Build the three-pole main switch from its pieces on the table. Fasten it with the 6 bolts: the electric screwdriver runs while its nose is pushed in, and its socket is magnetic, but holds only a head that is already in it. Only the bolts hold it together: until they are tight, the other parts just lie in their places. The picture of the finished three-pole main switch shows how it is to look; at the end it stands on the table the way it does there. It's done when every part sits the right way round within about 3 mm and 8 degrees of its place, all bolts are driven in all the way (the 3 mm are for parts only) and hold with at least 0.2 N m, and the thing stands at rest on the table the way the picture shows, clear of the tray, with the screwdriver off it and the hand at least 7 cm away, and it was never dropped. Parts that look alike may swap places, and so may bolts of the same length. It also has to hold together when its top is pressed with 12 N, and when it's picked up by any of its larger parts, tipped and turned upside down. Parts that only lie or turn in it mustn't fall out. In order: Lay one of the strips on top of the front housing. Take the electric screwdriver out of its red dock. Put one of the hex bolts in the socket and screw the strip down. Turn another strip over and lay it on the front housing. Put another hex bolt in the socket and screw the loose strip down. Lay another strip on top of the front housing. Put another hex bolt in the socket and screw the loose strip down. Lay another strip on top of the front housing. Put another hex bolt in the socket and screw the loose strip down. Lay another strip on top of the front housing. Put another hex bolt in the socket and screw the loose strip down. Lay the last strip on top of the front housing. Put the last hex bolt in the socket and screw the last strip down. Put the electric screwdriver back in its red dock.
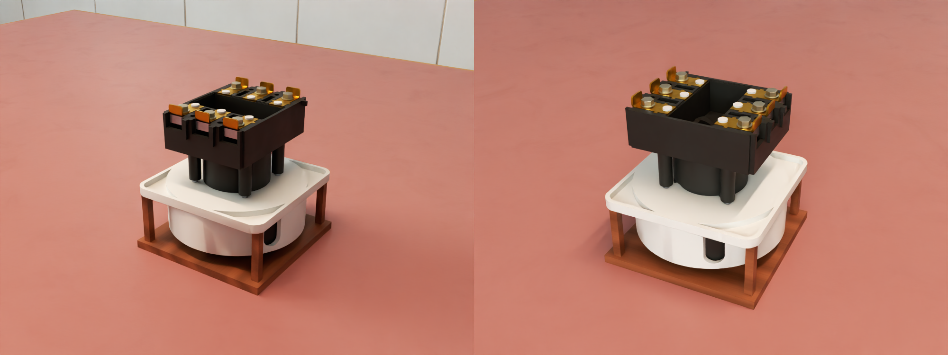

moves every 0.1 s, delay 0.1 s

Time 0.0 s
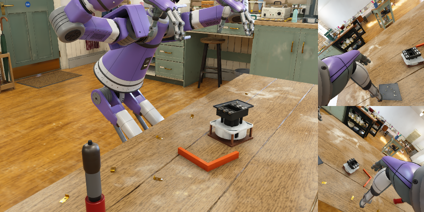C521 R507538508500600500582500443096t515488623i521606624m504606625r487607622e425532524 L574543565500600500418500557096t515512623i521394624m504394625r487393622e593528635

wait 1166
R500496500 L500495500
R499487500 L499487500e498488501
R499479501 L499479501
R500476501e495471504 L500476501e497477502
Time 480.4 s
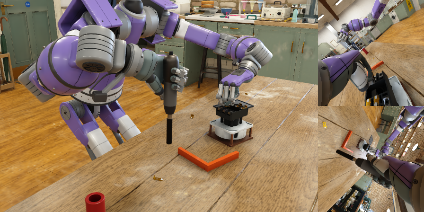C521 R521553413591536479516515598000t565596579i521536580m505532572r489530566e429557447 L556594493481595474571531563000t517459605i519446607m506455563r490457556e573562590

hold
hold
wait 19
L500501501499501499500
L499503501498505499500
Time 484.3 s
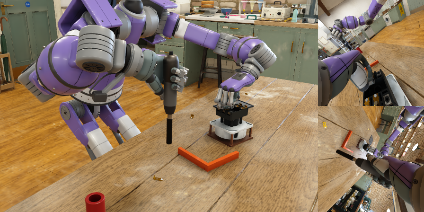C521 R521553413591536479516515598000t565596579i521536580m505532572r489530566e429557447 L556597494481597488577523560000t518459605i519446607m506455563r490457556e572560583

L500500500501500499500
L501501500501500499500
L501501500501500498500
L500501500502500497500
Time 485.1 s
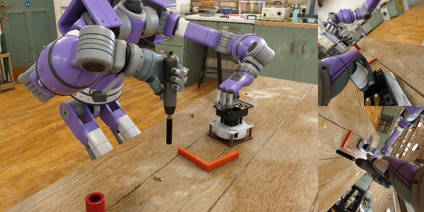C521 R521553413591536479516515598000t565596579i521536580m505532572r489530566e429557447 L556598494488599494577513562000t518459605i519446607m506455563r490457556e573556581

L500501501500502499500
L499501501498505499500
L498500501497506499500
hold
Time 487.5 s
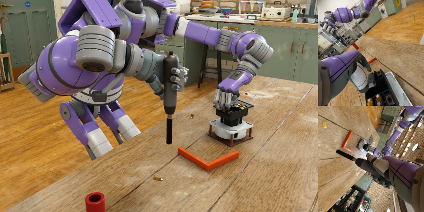C521 R521553413591536479516515598000t565596579i521536580m505532572r489530566e429557447 L556596494491599495579510560002t517465606i518441608m507456570r490460565e573555581

L503484495503497495500m500500502
L501489496503496495500m500500502r500500501
L501494497502497496500m500500502
L501498499501498497500
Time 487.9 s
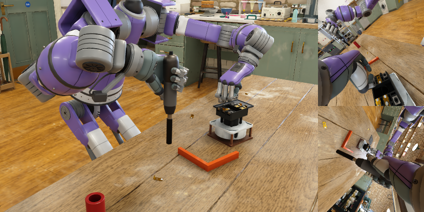C521 R521553413591536479516515598000t565596579i521536580m505532572r489530566e429557447 L557590492497600498577504564003t517466606i518441608m507456573r490460566e574550578

L500499500
hold
hold
hold
hold
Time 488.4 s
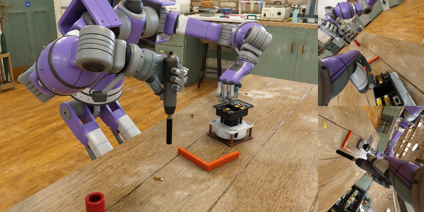C521 R521553413591536479516515598000t565596579i521536580m505532572r489530566e429557447 L557589492499600498576501565003t517466606i518441608m507456574r490460566e574549578

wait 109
R502497503 L501496501
R506493509 L502486502
R512491520501499501500 L509476506501499500500e503485504
R519491531502498501500 L522471512501496500500
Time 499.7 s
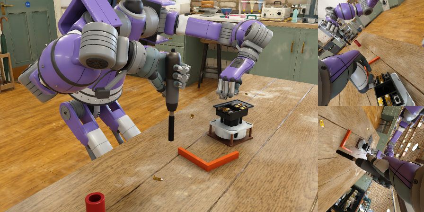C521 R522552415591536479516515598000t565596579i521536580m505532572r489530566e429557447 L558585492499600499576501565003t517466606i518441608m507456574r490460566e574548578

R524493539502496500500 L533472518500492500500
R527494543502496500500 L540478523500489500500
R527495544502496500500 L544484526500486500500t500495500i500505500e506490528
R527496543503496500500 L544487526500484500500
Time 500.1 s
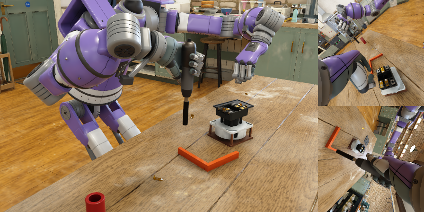C521 R533549433592537485512512599000t565596579i521536580m505532572r489530566e432559447 L572575501499600499567501574003t517466606i518441608m507456574r490460566e577542585

R527498543503495501500 L543490527500483500500i501505500
R527499543502495501500 L544494528500483500500i501505500
R527499544502496500500e521506499 L544496530500482500500t500499500e502495528
R526500544502496500500 L540498531500481500500t500497500
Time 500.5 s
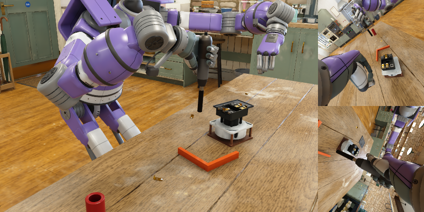C521 R544548451592538492505509599000t565596579i521536580m505532572r489530566e440562448 L591571513499600499546502589000t517461606i519447608m507456574r490460566e578540597

R526501544502496501500 L536499531500481499500t500496500
R527502544502496501500 L533502531500481499500t500500499i500501499
R527503543503496501500 L528506530501481500500t500498498i500504497m500500499r500499499
R527503544503496501500e530505506 L524508530501480500500t501496497i501506496m500500497r500500497e495499530
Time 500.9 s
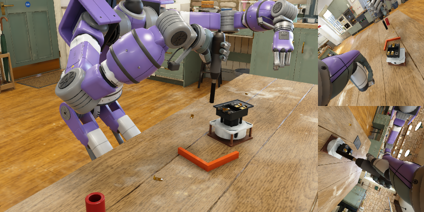C521 R556549471592539498500506600000t565596579i521536580m505532572r489530566e451565448 L606572526500600499519501598000t517460606i519448608m507456574r490460566e578539610

R526503543502496501500 L518510529500481500500i501505497r500500497
R527505544502495500500 L513511530500480500500m500500497r500500497
R527506544502495501500 L509513529500480500500m500500497r500500497
R527505543502496501500 L504515528500481500500i501504498m500500497r500500497
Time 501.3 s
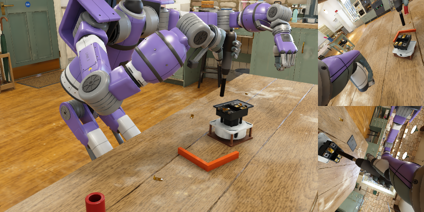C521 R567552490592539505493503600000t565596579i521536580m505532572r489530566e464568452 L613576539500600499490501600000t517460606i519450607m507456570r490460562e575539623

R527505543502496501500e532502514 L498517527500481500500m500500497r500500497
R527507543502496501500 L493519526500481500500m500500497r500499497
R527508543502496501500 L488520525500481500500m500500497r500499497
R527508542502496501500 L484523524501481500500m500500497
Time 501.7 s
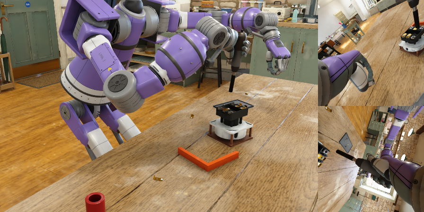C521 R579554509591540512487500599000t565596579i521536580m505532572r489530566e479569459 L612583550500600499462501593000t517460606i520450607m507456566r490459558e569540636

R527509542502496501500 L480524523500480500500m500500497r500499498
R527511542503496501500 L476526523500480500500m500499498
R525511540502496501500 L473528522500481500500r500499499
R524512539502496501500e525500525 L470530521500481500500r500499500
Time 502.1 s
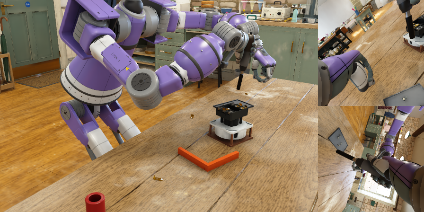C521 R591559527590540519481496598000t565596579i521536580m505532572r489530566e492571469 L603594560500600500438500578000t517460606i520450607m507455563r490458556e562541648

R521510533502497501500 L468532519500481501500
R513509522501498501500 L467534518500481501500
R507507512 L467537517500482500500
R502503504 L472538513500486500500
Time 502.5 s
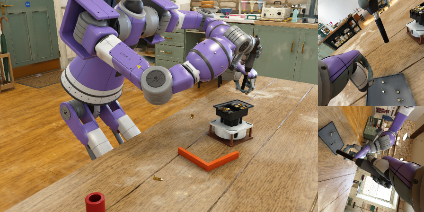C521 R598563540588541523477495597000t565596579i521536580m505532572r489530566e501571479 L589608568500600500418500558000t517460606i520450607m507455563r490457556e556542655

L480535509500491500500
L488528505500496500500
R500500500 L496518503
L501508504
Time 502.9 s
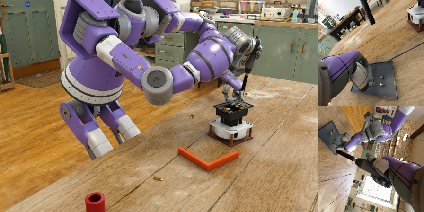C521 R598564540588541523477495597000t565596579i521536580m505532572r489530566e501571480 L581622572500600500412500548000t517460606i520450607m507455563r490457556e555546654

L503502504
L503500505
L504500506
L504500506
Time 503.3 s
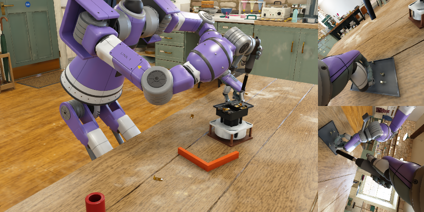C521 R598564540588541523477494597000t565596579i521536580m505532572r489530566e501572480 L583623573500600500412500548000t517460606i520450607m507455563r490457556e555546655

L503500506
L503499506
L503499504
L501500502
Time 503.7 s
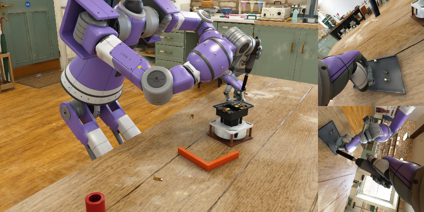C521 R598564540588541523477494597000t565596579i521536580m505532572r489530566e501572480 L584623576500600500413500548000t517460606i520450607m507455563r490457556e553544657

L501496501500499500500i500503498
L503488503500498500500t500500499i499498499m500501504r500501503
L506483504500495500500t500505500i499491500m500501506r500502508
L508484506500491499500t500508501i499490501m500501506r500501507
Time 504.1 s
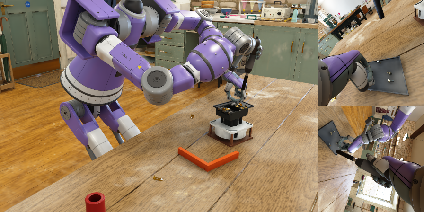C521 R598564540588541523477494597000t565596579i521536580m505532572r489530566e501572480 L585620577500600500411500546000t517461605i519448607m507456565r490458558e553543658

L508488505499488499500r500501506
L505494503499490499500m499500506
L502497501500494499500t500501500
hold
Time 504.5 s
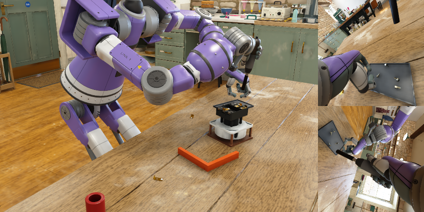C521 R598564540588541523477494597000t565596579i521536580m505532572r489530566e501572480 L588616579501600499406502533005t517468607i518439608m506457572r490460566e552542658

L500500500m500500501
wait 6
Lt500501500i499499500
L499503498500495500500t500502500i499498500
L498509496500488500500
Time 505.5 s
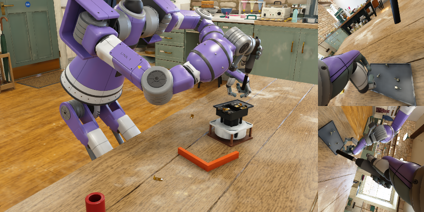C521 R598564540588541523477494597000t565596579i521536580m505532572r489530566e501572480 L588615579502600499405502532006t517468606i518438608m506457574r490460566e552542658

L498513495500484500500e515512483
L498515495500485500500
L499513496500489500500
L498512498500494500500
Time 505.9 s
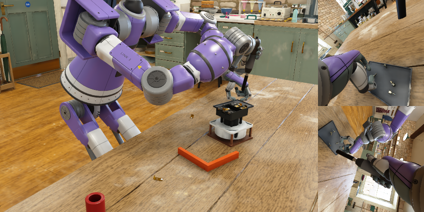C521 R598564540588541523477495597000t565596579i521536580m505532572r489530566e501572480 L587620577502600499401502514008t517470606i518437608m506457574r490460566e558546652

L500508499500497500500
L500505500
L500503500
L499502500
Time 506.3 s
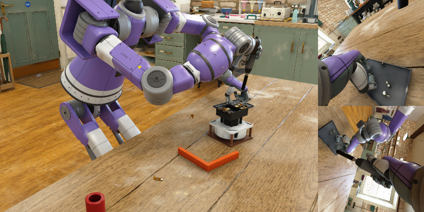C521 R598564540588541523477495597000t565596579i521536580m505532572r489530566e501572480 L587624576501600499400501507008t517470606i518437608m506457574r490460566e559549649

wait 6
L499502500
L499503500i500499500
hold
Lt501500501
Lt500496501i500504501
hold
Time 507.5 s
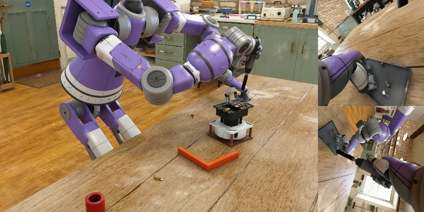C521 R598564540588541523477495597000t565596579i521536580m505532572r489530566e501572480 L587624576502600499400502507008t517469606i518436607m506457574r490460566e559549649

Lt500496500i500504500
Li500504500
Li500504500
Lt500499501i500504501
